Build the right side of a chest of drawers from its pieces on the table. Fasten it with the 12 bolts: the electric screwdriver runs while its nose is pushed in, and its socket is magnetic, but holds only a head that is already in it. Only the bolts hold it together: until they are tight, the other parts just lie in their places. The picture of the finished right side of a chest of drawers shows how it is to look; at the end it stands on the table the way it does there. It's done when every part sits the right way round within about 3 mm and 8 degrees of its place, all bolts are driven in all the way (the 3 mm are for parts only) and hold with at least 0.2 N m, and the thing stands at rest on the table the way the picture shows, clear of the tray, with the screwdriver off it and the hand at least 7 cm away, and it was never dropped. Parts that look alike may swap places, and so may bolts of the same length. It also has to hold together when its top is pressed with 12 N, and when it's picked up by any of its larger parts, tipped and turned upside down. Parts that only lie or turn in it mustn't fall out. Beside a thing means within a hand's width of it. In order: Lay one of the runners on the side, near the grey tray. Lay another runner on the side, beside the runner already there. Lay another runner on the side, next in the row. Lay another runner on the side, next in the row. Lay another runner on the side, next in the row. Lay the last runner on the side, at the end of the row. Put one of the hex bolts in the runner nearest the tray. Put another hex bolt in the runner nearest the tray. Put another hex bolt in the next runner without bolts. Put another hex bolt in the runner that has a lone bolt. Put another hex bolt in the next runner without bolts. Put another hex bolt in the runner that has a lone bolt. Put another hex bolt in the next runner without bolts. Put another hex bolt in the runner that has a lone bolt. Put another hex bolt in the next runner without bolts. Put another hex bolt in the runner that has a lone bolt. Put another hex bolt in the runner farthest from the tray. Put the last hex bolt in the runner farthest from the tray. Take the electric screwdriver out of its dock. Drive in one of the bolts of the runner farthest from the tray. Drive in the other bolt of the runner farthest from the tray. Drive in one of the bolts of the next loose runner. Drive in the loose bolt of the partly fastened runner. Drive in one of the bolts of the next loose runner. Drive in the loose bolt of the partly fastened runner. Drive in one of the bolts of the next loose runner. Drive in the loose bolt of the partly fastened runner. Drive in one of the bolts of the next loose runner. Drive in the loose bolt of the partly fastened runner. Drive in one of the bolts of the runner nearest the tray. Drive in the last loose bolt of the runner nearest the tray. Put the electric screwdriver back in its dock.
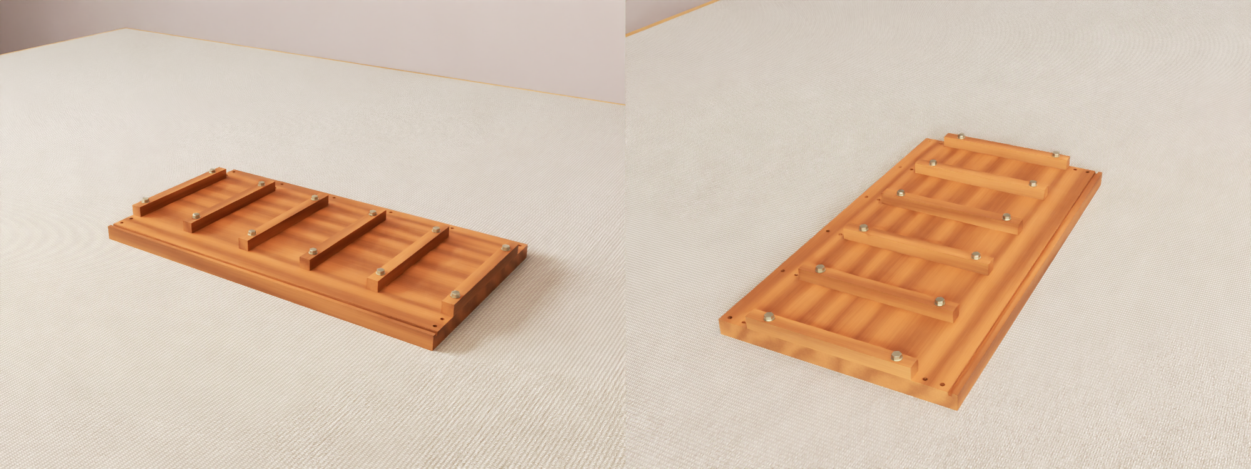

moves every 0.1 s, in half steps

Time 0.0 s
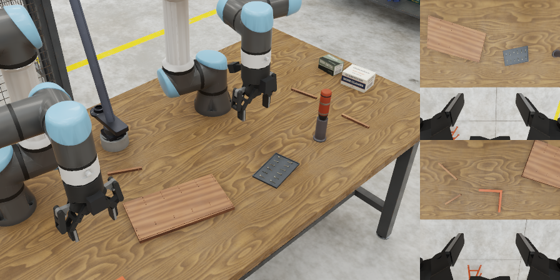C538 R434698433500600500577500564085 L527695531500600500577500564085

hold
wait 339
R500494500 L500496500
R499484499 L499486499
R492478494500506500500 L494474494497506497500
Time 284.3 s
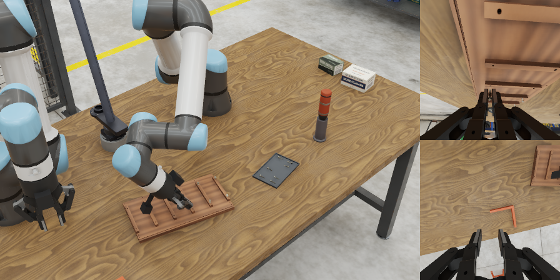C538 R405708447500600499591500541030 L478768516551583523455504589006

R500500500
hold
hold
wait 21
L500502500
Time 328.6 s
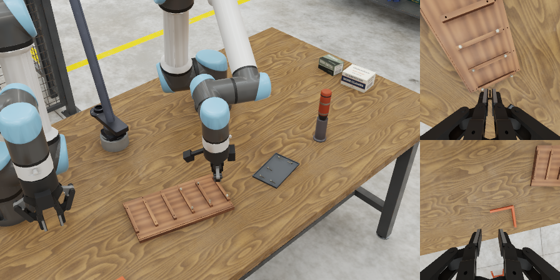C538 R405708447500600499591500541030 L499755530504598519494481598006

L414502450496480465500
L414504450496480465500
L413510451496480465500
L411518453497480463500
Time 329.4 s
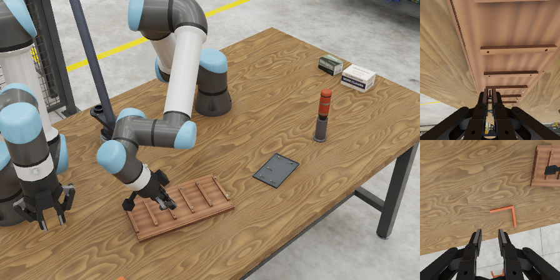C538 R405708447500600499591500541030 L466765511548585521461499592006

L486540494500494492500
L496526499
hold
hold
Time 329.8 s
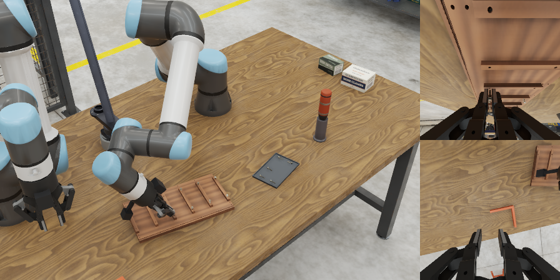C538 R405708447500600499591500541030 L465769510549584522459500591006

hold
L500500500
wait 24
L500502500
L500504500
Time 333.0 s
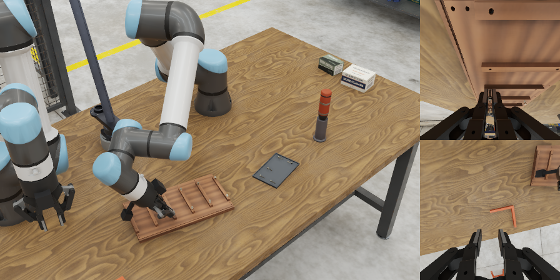C538 R405708447500600499591500541030 L465770510549584522459500591006

hold
L501500501
hold
L500502500
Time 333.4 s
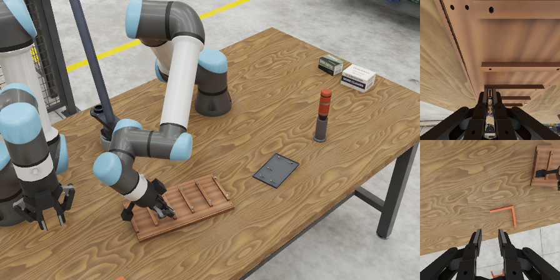C538 R405708447500600499591500541030 L465770510549584522459500591006

hold
hold
hold
hold
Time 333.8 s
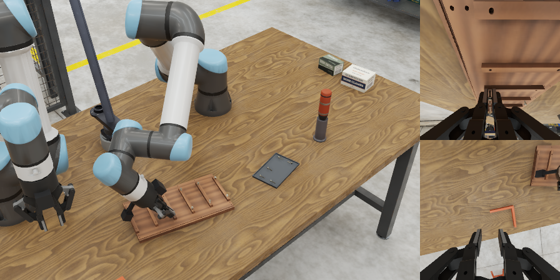C538 R405708447500600499591500541030 L465770510549584522459500591006

hold
hold
hold
hold
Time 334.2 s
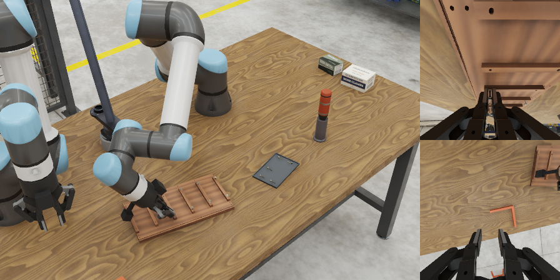C538 R405708447500600499591500541030 L465770510549584522459500591006

hold
hold
hold
L500502500499500499500
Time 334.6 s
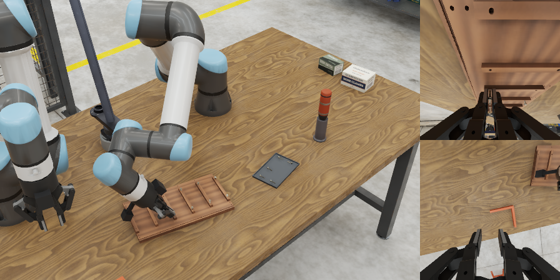C538 R405708447500600499591500541030 L465770510549584522459500591006

hold
hold
L500502497
hold
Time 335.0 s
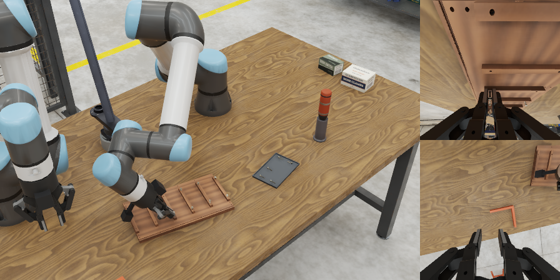C538 R405708447500600499591500541030 L465771510549584522459500591006

hold
hold
hold
hold
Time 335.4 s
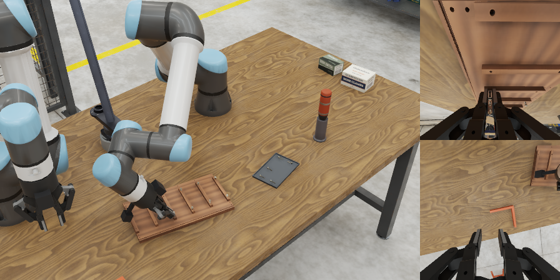C538 R405708447500600499591500541030 L465771510549584522459500591006

hold
hold
hold
hold
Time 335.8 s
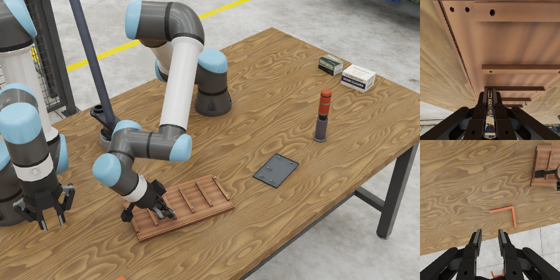C538 R405708447500600499591500541030 L465771510549584522459500591006

hold
hold
hold
hold
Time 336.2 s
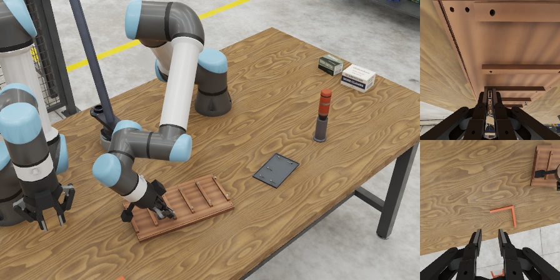C538 R405708447500600499591500541030 L465771510549584522459500591006

hold
hold
hold
hold
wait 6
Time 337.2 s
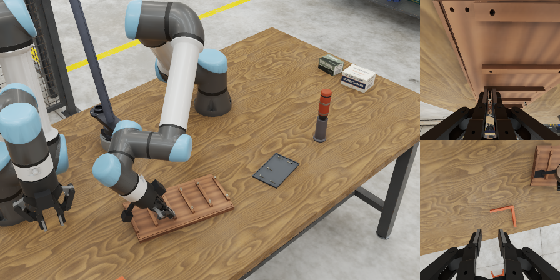C538 R405708447500600499591500541030 L465771510549584522459500591006

hold
hold
hold
hold
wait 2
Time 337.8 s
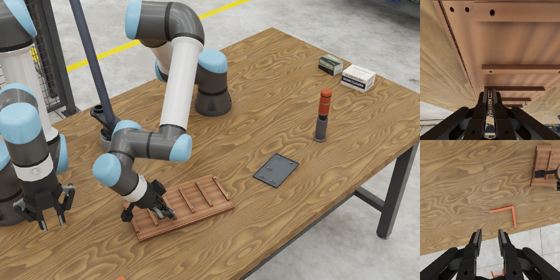C538 R405708447500600499591500541030 L465771510549584522459500591006

hold
hold
hold
hold
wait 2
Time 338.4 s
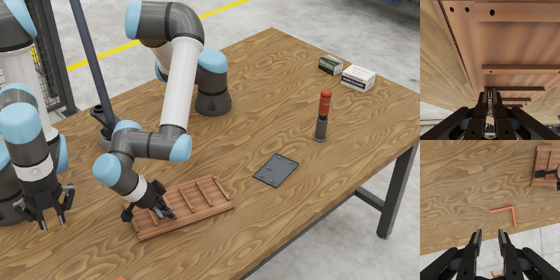C538 R405708447500600499591500541030 L465771510549584522459500591006

hold
hold
hold
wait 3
L500500500
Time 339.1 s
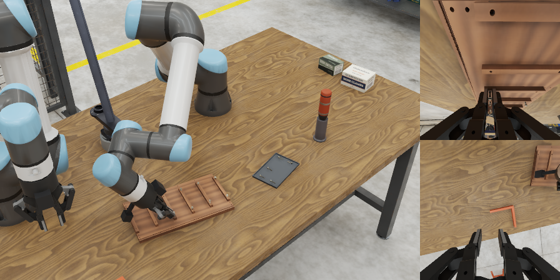C538 R405708447500600499591500541030 L465771510549584522459500591006

hold
hold
L499500501500500500514
L499500501500500500508
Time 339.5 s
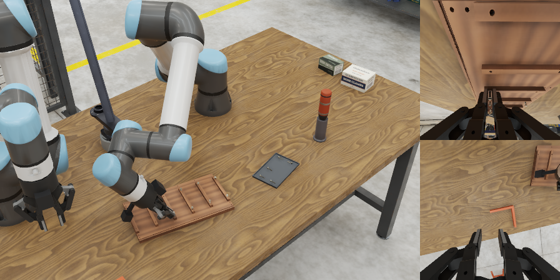C538 R405708447500600499591500541030 L465771510549584522459500591017

L500500500
L503492500
L503478500
L507458504500502503500
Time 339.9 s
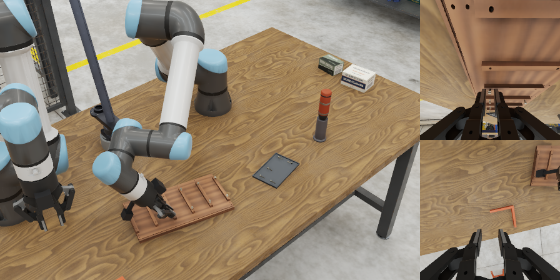C538 R405708447500600499591500541030 L465769510549584522459501591014

L516442510501506507500
L538440519504512518500
L563448530507522533500
L579464540508526540500
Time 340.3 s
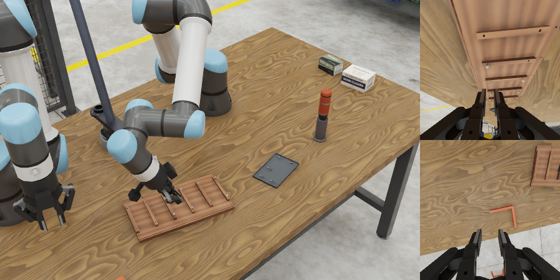C538 R405708447500600499591500541030 L473757514539590520469493595014

L582480546508524540500
L589490550507524538500
L589494553507524535500
L589496556507522535500
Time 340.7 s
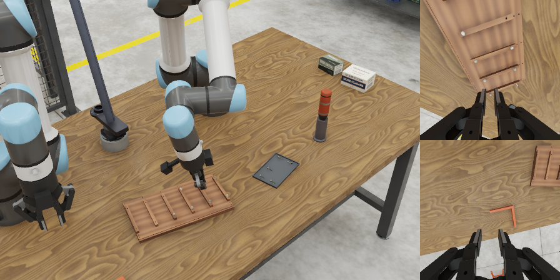C538 R405708447500600499591500541030 L492754525516597519491482598014

L593496557508522534500
L590498554507522533500
L592500553507520533500
L590500551507520533500
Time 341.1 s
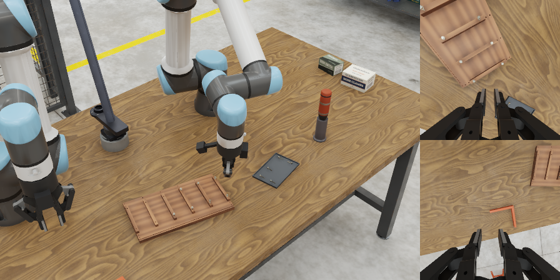C538 R405708447500600499591500541030 L512753537494597523513478597014

L587502554507522533500
L587502551507522533500
L589502547508522531500
L587504546508522531500
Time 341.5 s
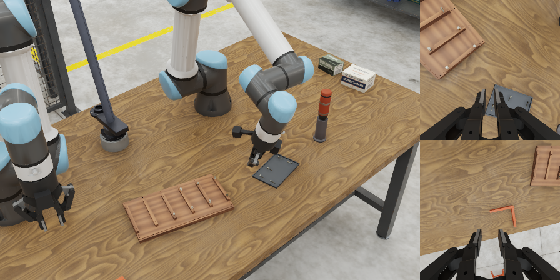C538 R405708447500600499591500541030 L531754549474592530534480592014

L585508548508524534500
L586514550508524534500
L595520550510524535500
L593526546511526537500
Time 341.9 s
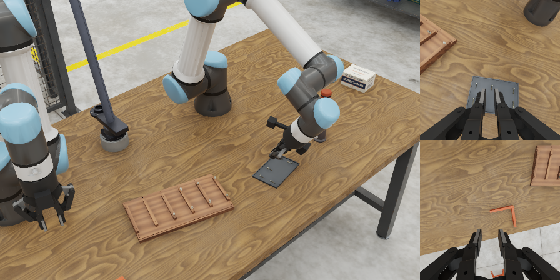C538 R405708447500600499591500541030 L551756560458581540554487583014

L590532543510526538500
L569540533508524534500
L549548527507520527500
L525544517506512517500
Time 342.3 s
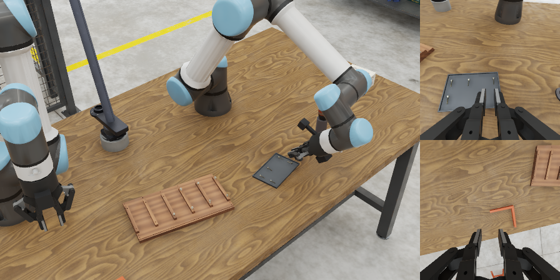C538 R405708447500600499591500541030 L566765568446567552569499572014

L508536509
L503522503
hold
hold
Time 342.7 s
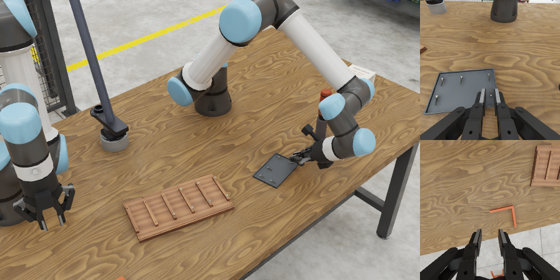C538 R405708447500600499591500541030 L568770569445564554570500571014

hold
hold
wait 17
L500500500500502500497
L497508503500506500500
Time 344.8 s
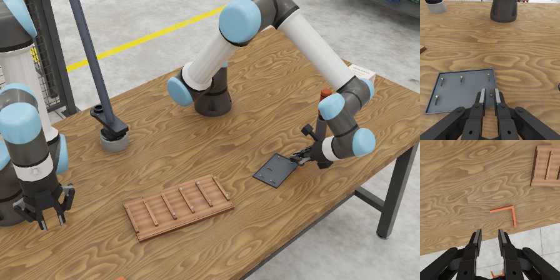C538 R405708447500600499591500541030 L567770569446564554571500571011

L491520508500510500500
L491524511500512500500
L494518508500510500500
L494512503500506500500
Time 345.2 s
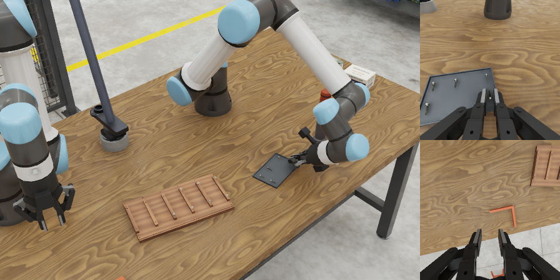C538 R405708447500600499591500541030 L566774571450564558576500565011

L493508499500504500503
L494506497
L497506497500500497496
hold
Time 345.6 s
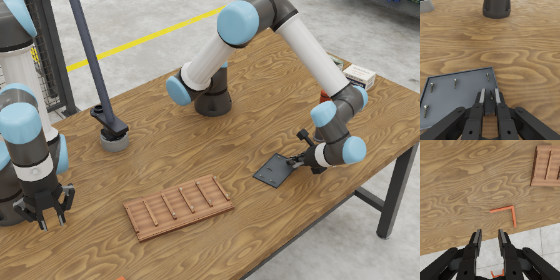C538 R405708447500600499591500541030 L565775570451564559577500564010

hold
L500500500
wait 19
L500502500
L500502500500500500490
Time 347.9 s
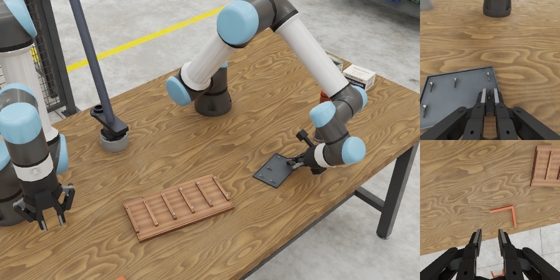C538 R405708447500600499591500541030 L565775570451565559577500564011

hold
hold
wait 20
L500498500
L500486500
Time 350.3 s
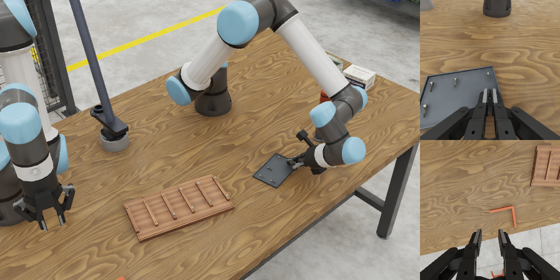C538 R405708447500600499591500541030 L565775570451565559577500564006

L494468497497502503500
L484450493492508503500
L466440486482518504500
L442444478467530507500
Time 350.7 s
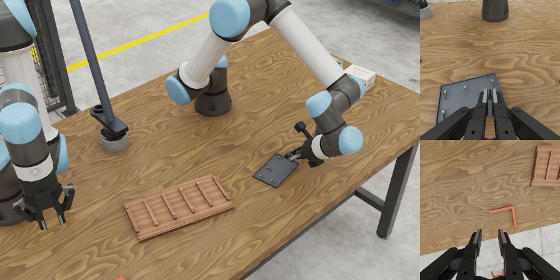C538 R405708447500600499591500541030 L561766568454568557581506558006

L424456474459536510500
L410466471456538510500
L407476468458536508500
L407478466458536508500
